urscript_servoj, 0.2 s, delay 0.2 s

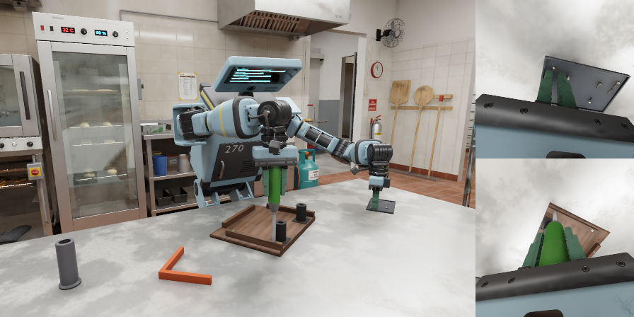R joints 124 19 -83 47 87 -98 49, 680 -221 183, 0 0 -100, -36 -93 0, 34. L joints 84 37 -46 80 58 -102 60, 588 318 19, -1 0 -100, -54 84 0, 10. Torso joints 355. Base. Camera 1323 -665 421, -87 45 -19, 46 89 -1
servoj([2.1685, 0.3389, -1.4503, 0.8141, 1.5174, -1.7070, 0.8473]) # right
rq_move(177) # right
servoj([1.4739, 0.6537, -0.8061, 1.3903, 1.0181, -1.7850, 1.0496]) # left
rq_move(232) # left
set_torso([0.355])
set_base([0.000, 0.000, 0.0000])

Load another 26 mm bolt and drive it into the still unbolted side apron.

servoj([2.1631, 0.3367, -1.4562, 0.8131, 1.5112, -1.7027, 0.8470]) # right
rq_move(200) # right
servoj([1.4707, 0.7211, -0.7695, 1.4593, 1.0564, -1.8308, 1.0451]) # left
set_base([0.000, 0.000, 0.0005])
